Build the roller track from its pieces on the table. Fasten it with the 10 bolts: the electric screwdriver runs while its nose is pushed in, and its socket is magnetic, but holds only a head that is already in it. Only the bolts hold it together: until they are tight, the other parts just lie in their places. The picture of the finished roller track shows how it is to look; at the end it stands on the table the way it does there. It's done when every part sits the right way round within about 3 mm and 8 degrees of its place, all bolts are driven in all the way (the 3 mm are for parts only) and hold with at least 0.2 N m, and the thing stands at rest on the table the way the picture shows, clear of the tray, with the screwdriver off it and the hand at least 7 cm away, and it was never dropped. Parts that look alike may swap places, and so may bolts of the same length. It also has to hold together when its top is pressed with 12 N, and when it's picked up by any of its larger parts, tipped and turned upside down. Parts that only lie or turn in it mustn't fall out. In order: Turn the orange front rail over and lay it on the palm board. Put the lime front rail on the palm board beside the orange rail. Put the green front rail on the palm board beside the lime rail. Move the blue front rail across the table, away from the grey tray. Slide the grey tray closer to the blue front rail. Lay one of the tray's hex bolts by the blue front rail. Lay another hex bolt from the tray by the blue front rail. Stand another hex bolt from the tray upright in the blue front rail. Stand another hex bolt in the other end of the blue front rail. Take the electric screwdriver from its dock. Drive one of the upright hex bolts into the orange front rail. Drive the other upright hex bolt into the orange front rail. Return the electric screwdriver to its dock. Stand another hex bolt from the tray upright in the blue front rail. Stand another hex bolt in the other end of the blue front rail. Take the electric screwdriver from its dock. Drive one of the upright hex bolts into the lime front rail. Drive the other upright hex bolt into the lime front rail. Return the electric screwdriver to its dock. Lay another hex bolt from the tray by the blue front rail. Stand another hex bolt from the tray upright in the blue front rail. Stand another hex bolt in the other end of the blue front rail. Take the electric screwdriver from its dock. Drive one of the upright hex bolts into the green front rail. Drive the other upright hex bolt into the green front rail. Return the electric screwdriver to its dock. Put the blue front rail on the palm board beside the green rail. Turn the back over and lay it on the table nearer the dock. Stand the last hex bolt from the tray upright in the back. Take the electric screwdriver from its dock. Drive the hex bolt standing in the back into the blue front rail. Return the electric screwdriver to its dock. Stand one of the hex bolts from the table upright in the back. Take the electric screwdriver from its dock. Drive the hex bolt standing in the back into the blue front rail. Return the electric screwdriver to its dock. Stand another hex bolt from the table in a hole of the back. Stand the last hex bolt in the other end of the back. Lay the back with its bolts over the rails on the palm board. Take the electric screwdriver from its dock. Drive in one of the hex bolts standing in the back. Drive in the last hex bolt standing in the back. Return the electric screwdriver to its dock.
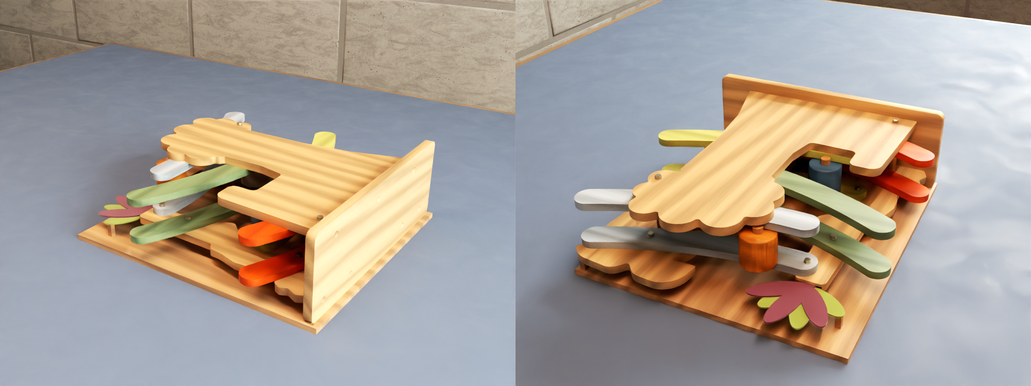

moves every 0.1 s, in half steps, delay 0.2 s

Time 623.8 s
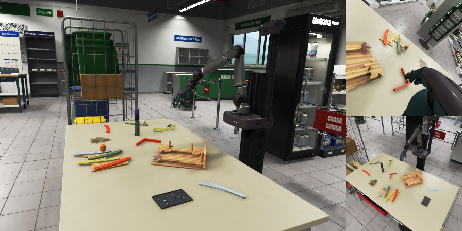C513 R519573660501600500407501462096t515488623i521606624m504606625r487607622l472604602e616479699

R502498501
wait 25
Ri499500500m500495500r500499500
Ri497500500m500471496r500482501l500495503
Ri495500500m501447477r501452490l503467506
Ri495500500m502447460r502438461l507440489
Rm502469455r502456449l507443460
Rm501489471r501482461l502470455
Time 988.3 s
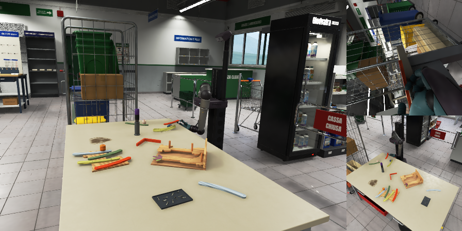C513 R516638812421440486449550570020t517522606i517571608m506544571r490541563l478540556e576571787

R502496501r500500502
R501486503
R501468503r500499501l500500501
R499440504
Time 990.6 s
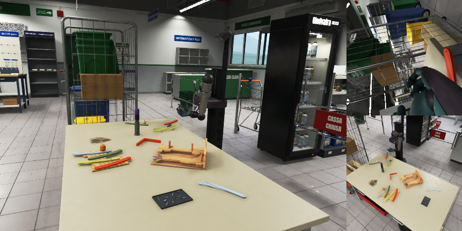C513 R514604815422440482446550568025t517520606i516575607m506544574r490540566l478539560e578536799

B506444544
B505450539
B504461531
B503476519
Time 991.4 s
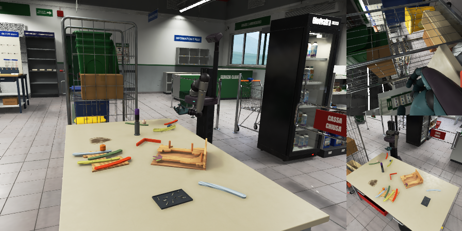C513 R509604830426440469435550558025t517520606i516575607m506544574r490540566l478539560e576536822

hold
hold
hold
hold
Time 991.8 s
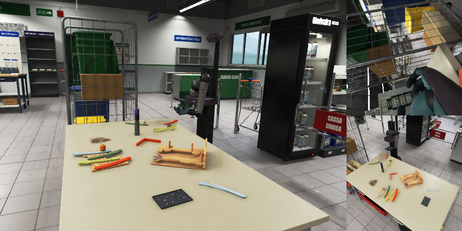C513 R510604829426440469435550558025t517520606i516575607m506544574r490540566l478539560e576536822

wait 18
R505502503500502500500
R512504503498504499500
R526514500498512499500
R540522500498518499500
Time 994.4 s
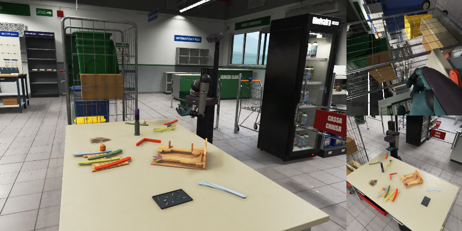C513 R517608829423441478443551564025t517520606i516575607m506544574r490540566l478539560e577540821

R514510497
hold
hold
hold
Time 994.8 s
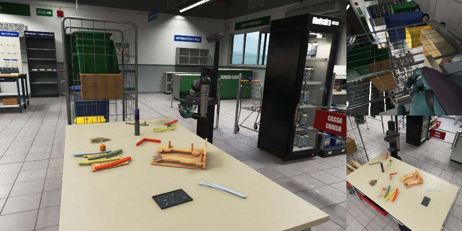C513 R522611828421441485449550570025t517520606i516575607m506544574r490540566l478539560e577543820

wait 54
R501498503498500499500
R502500504497502498500
R505500503496502492500
R505500503491502485500
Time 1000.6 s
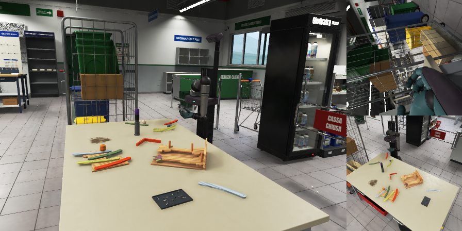C513 R522611829421441486449551570025t517520606i516575607m506544574r490540566l478539560e577542820

R505500503487504477500
R506498502482506469500
R504496501478506464500
R503494499475506462500
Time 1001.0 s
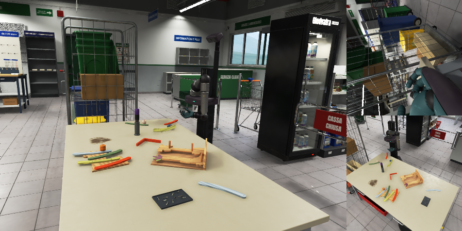C513 R522612829414450491458561567025t517520606i516575607m506544574r490540566l478539560e575536822

R500494500475506462500
R498494499473506461500
R497494501473506461500
R496494499472506462500
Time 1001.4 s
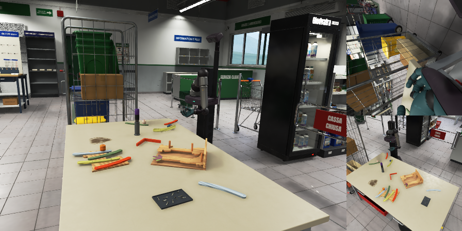C513 R522612829405470500476578558025t517520606i516575607m506544574r490540566l478539560e569522827

R496496499471506464500i500499500
R494496498471506464500
R491496499469506463500
R491496499468506465500
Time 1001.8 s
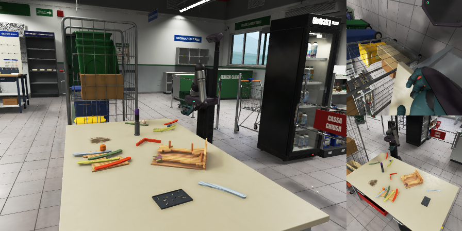C513 R521612829401492507496590544024t517520606i516574607m506544574r490540566l478539560e562509835

R491496499468504465500i500501500
R491498499467504466500
R488500500467504466500
R487502501467504466500
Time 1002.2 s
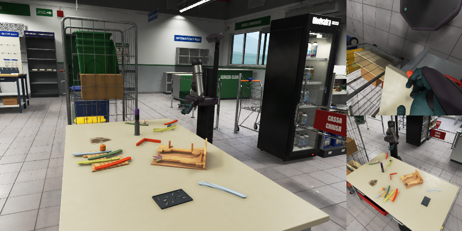C513 R520613828401512509514595528024t517520606i516574607m506544574r490540566l478539560e557501843

R487502501467502466500i500499500
R487504501466502468500
R487504501466502468500
R487506501466502468500
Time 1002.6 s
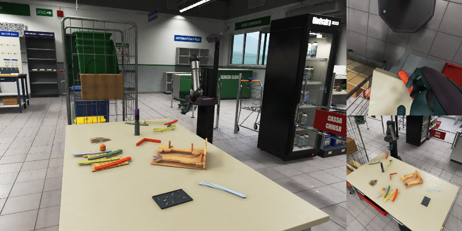C513 R518615828407535506535593506024t517520606i516574607m506544574r490540566l478539560e550491857

R484508502466500468500
R486510500465500470500
R486510500465498470500
R487512501465498470500
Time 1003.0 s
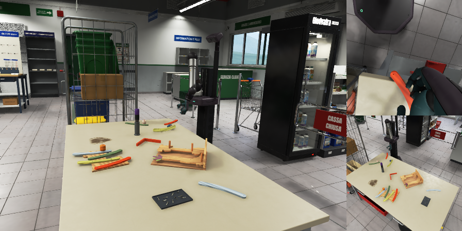C513 R515617827415552498552585487024t517520606i516574607m506544574r490540566l478539560e547486866

R486512500465498470500
R488512500467498471500
R491514499468498472500e527502482
R491516499467496474500
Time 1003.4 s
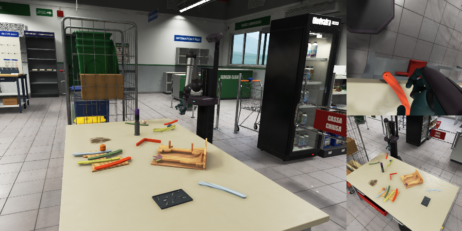C513 R513620826425564485566570472024t517520606i516574607m506544574r490540566l478539560e544485871

R489516498467494474500
R486518496464494474500t500501500
R483520496464494471500
R485524497462492470500
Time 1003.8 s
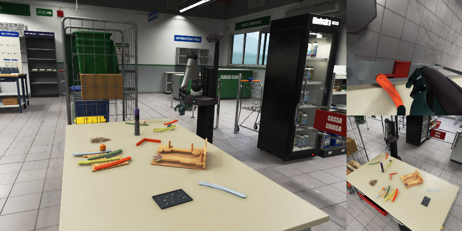C513 R512623825436571470576552462024t517520606i516574607m506544574r490540566l478539560e545487866

R487526498462492470500
R488528500464490471500
R488530500464490471500
R488530497465488472500
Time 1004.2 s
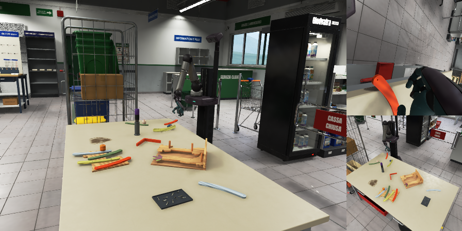C513 R510628823451572452585529456023t516520606i516574607m506544574r490540566l478539560e531495862

R488534497467488474500
R488534497472490477500
R490532501477492480500
R494526501484496487500
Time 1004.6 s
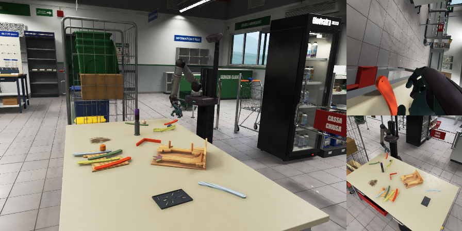C513 R508633822465568435591507459023t516520606i516574607m506544574r490540566l478539560e514507860

R497518501
R500510500
hold
hold
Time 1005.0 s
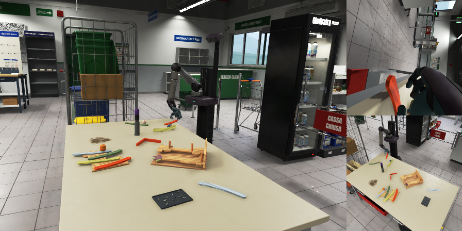C513 R508637821470565430592499460023t516520606i516574607m506544574r490540566l478539560e508514860

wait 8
R501502503498498499500
R499506502
R501514503
R501522503
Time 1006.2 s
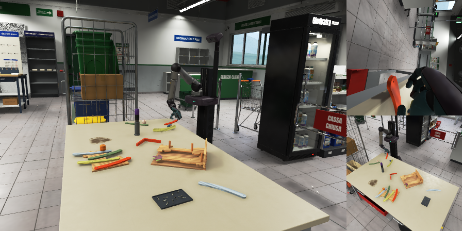C513 R508638822471565430592499461023t516520606i516574607m506544574r490540566l478539560e507515859

R503522502
R503518502
R503512502
hold
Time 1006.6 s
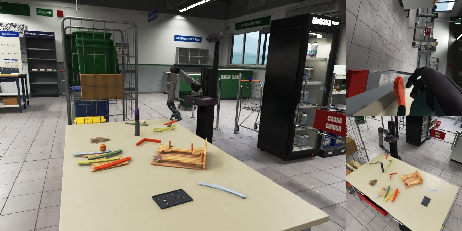C513 R508641822471565430592498461023t516520606i516574607m506544574r490540566l478539560e505519858

hold
Rt500502500i500498500
Rl501500499
Rt501506499i501495499m500500498r500500498l501501498
Rt501509498i502491497m500500497r500500497l501500497
Rt501511497i502490496m500500497r500500497l501500497
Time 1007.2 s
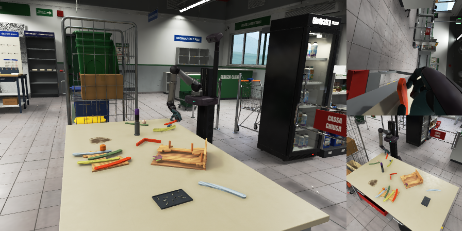C513 R508642822471565430592498461021t517522606i517572607m506544574r490540566l479539560e505520858

Ri501493498m500500497r500500497l500500497
Rt499494501i499502502m500500503r500500503l500500502
Rt500499500i500498501m500500502r500500502
Rt500503499i501494499m500500499r500501500l500501500
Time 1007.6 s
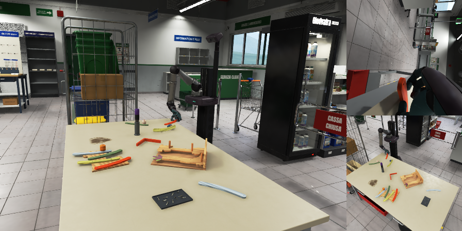C513 R508642822471565430592498461012t517528605i518566606m506544571r490540562l479539556e505520858

Rt501510497i502490496r500500497l500500497
Rm500500497r500500497l501500497
Rt501510497i501489496m500500497r500500497l501501498
Rm500500497r500500497l501501498
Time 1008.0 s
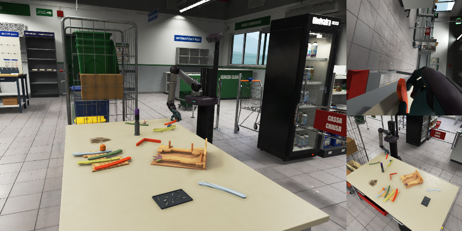C513 R508642822471565430592498461012t517527606i518565607m506544571r490540562l479539556e505520858

Rm500500497l500500498
Ri502489495m500500497r500501497l500500498
R500498500t501510496m500500497l500500498
R500496500m500500497l500501498
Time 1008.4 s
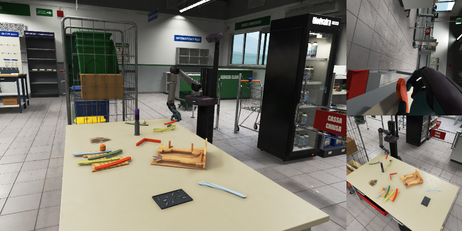C513 R508642822471565430592498461012t517528606i517565608m506544567r491540559l479540554e505520858

R500492500m500501498r499501498
R499486502m500501498
R501478503r499501499l500501499
R501476503r500502499
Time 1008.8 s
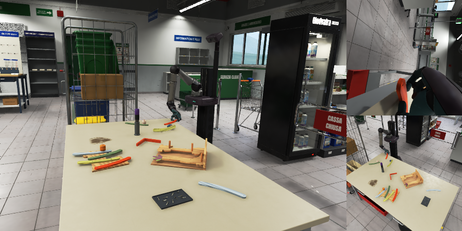C513 R508642821471565430592498461012t518528607i518565608m506544564r490541557l479541552e505519858

R501478503
R501482503
R499488502
hold
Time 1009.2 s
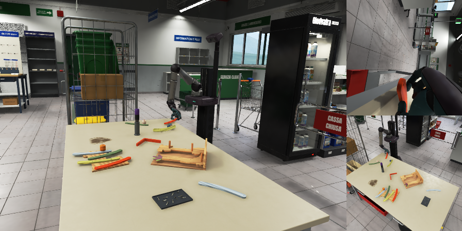C513 R508638822471565430592498461012t518528607i518565608m506545563r490543556l478542551e507515860

hold
R501498503
hold
Rt500510495
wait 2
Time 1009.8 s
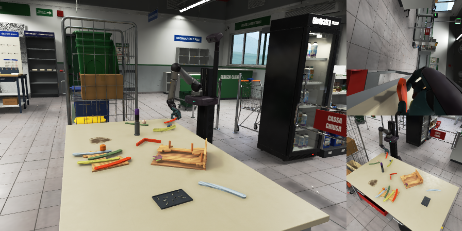C513 R508637822471565430592498461012t518528607i517565608m506545563r490543556l478542551e507515860

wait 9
Rt499510496
hold
hold
Rt500510495
hold
hold
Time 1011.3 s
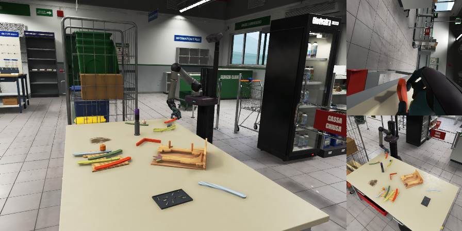C513 R508637822471565430592498461012t517528607i517565608m506545563r490543556l478542551e507515860

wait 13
R502492501
R502482501
R502472501
R499468502
R501476503
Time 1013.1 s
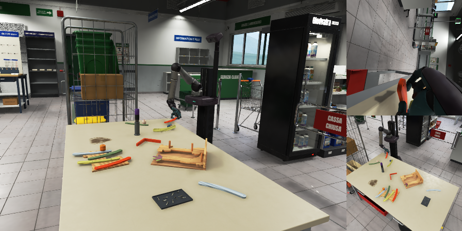C513 R508635822471565430592498461012t517528607i517565608m506545563r490543556l478542551e509512861

R499486502
R502494501500498500500
hold
hold
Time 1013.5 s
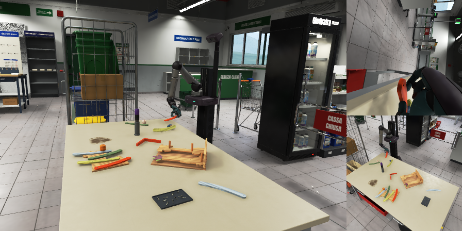C513 R508632822471565430592498461012t517528607i517565608m506545563r490543556l478542551e510510862

hold
hold
B499507495
B499521484
B498537472
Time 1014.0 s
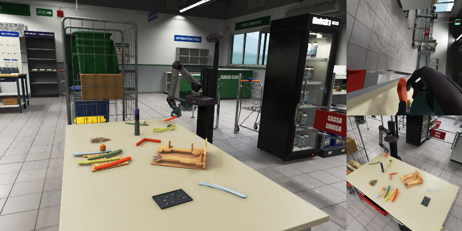C513 R508632822472565429592498462012t517528607i517565608m506545563r490543556l478542551e511510861

B498550464
B498557459
B498559457
R499500502 B498555458
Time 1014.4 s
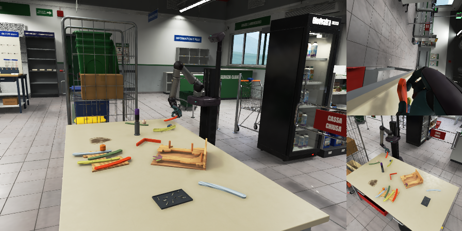C513 R510632815466565432589498454012t517528607i517565608m506545563r490543556l478542551e517510853

B498547464
B498535473
B499520485
hold
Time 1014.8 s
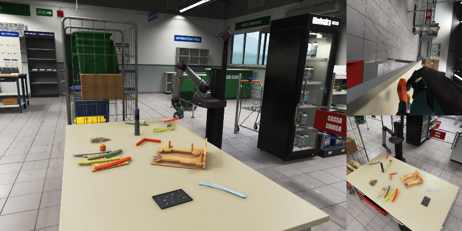C513 R512632805458565437583499444012t517528607i517565608m506545563r490543556l478542551e523510843

hold
hold
hold
hold
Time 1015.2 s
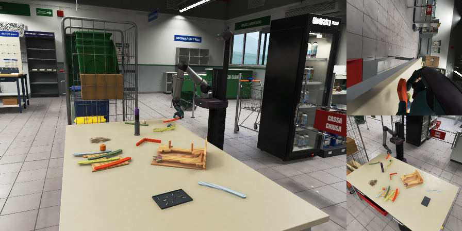C513 R512632804457565437582498443012t517528607i517565608m506545563r490543556l478542551e523510842

hold
hold
hold
hold
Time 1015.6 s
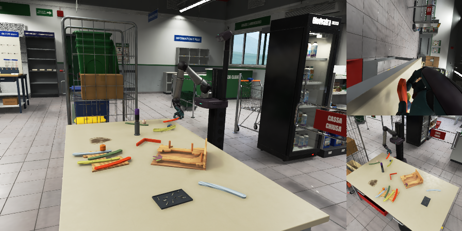C513 R512632804457565437582498443012t517528607i517565608m506545563r490543556l478542551e523510842

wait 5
R502496501
Re516500505
Re525504509
R501500503e529506510
hold
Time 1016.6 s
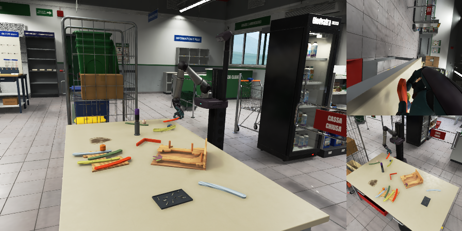C513 R512632804457565437582499443012t517528607i517565608m506545563r490543556l478542551e525510843

R501500503
hold
hold
hold
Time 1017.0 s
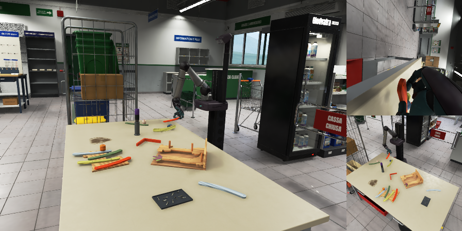C513 R512632804457565437582498443012t517528607i517565608m506545563r490543556l478542551e528510844

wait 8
Rt499510495
hold
hold
hold
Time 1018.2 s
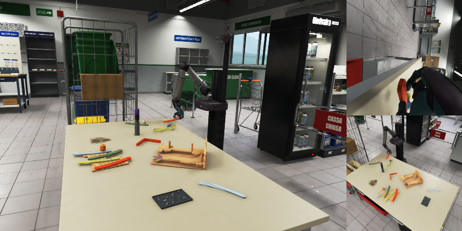C513 R512632804457565437582498443012t516528607i517565608m506545563r490543556l478542551e528510844

hold
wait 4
Rt501509495
hold
hold
